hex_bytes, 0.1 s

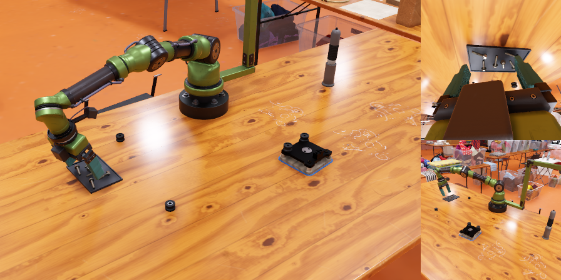R -325 761 1045, 19 94 27, -83 1 56, 94. Camera 815, 1 54 84, 100 -1 0

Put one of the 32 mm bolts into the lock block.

80B82780D800800800000
